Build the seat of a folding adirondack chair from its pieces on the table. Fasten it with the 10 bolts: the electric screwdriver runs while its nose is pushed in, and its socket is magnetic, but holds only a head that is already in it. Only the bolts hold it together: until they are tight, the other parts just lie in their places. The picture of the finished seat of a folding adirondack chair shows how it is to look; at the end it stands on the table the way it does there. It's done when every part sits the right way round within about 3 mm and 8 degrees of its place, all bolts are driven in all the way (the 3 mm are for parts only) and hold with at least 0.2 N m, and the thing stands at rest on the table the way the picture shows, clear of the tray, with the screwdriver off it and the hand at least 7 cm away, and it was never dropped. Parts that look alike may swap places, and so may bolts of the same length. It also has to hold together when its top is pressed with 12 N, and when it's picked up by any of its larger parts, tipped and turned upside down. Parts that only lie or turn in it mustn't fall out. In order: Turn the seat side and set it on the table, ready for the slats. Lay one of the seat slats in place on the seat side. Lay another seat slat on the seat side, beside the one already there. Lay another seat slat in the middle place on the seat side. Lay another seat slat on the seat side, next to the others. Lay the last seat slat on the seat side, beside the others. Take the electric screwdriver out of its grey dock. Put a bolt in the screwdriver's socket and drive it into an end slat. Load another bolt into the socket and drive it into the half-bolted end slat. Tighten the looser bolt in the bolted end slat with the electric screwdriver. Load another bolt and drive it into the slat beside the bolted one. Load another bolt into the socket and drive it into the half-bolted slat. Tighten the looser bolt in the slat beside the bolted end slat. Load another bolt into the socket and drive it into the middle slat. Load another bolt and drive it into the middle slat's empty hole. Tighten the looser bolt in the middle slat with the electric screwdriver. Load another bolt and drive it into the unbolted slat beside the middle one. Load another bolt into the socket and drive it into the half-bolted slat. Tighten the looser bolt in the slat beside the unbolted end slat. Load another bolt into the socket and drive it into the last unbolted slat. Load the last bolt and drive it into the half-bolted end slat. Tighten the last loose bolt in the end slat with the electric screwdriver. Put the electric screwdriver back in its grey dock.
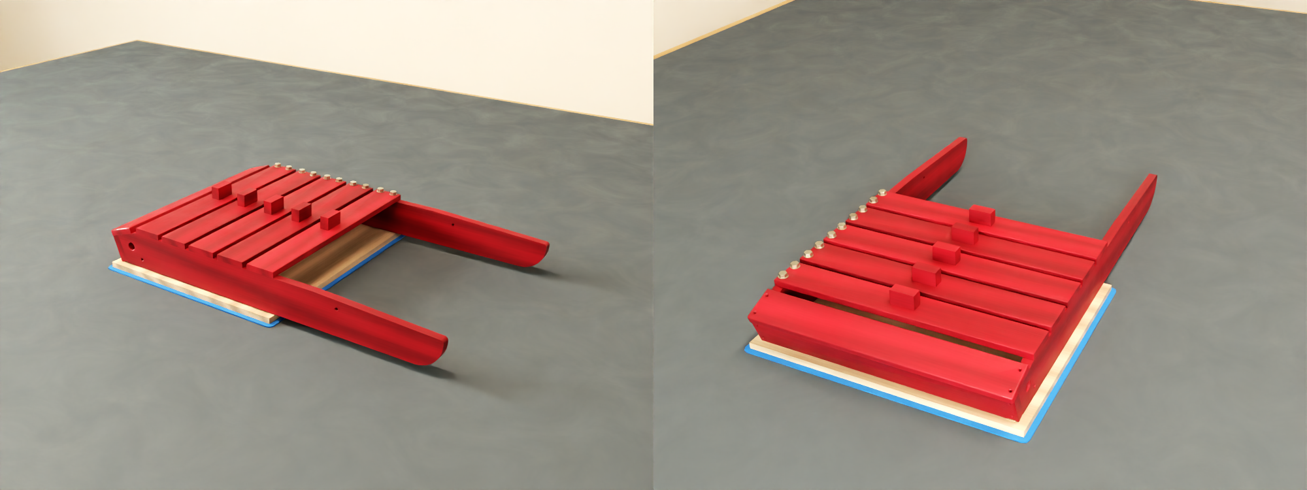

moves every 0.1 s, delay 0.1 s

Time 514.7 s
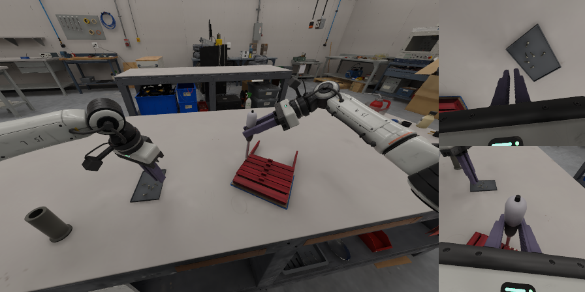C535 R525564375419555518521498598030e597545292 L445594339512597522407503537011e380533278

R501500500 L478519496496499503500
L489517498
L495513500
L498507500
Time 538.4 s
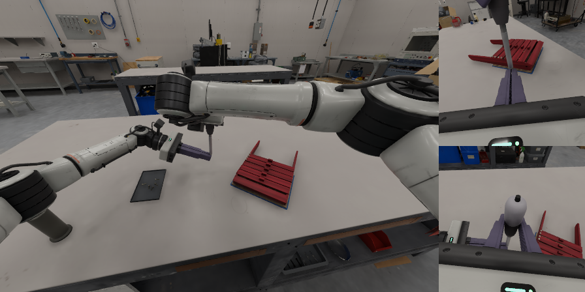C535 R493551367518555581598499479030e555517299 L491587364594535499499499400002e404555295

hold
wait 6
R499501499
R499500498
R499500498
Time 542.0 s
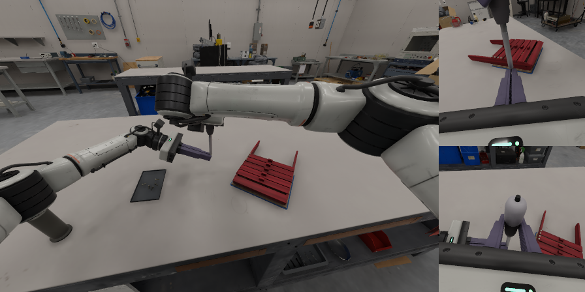C535 R493551366518555582598499479030e555517299 L491587364594535499499499400002e404555295

hold
R499501501
hold
R501502501
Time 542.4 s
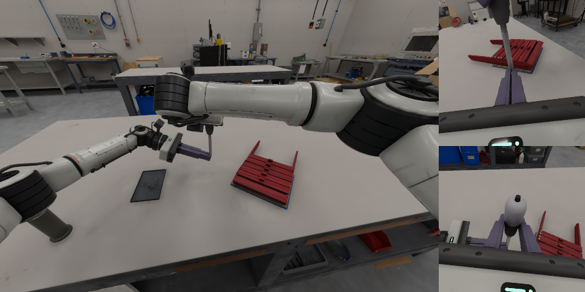C535 R493551366518555582598499479030e554517299 L491587364594535499499499400002e404555295

hold
R502501500
R502501499
R501501498
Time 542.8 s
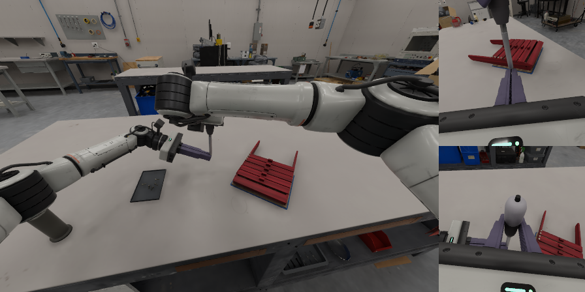C535 R493551366518555582598499479030e555517299 L491587364594535499499499400002e404555295

R499501498
R499502498
hold
hold
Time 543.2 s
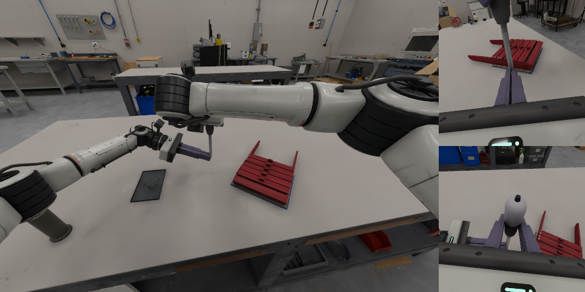C535 R493551366518554582598499479030e555517299 L491587364594535499499499400002e404555295

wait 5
R500501499
R500499500
R500497501
R500496501
R500495501
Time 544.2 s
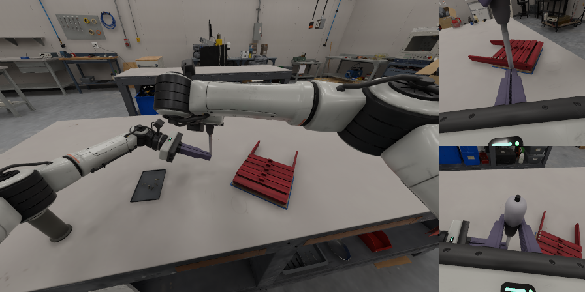C535 R493551366518555582598499479030e555517299 L491586364594534499499499400002e404555295

hold
hold
hold
hold
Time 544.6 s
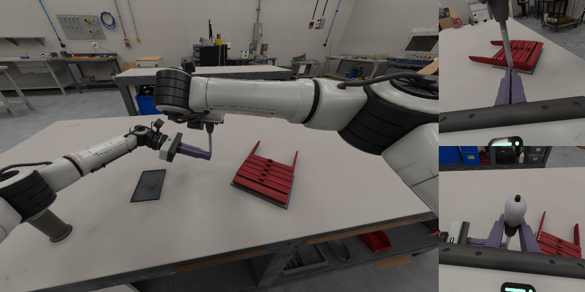C535 R493550367518555581598499479030e555516299 L491586364594534499499499400002e404555295

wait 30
R499500500
R499501500
R500503500
R500504499
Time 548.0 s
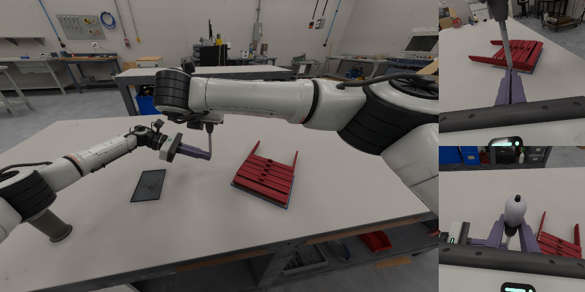C535 R493550367518555581598499479030e554517299 L491586364594534499499499400002e404555295

R500503499
R499501500
hold
R499500499
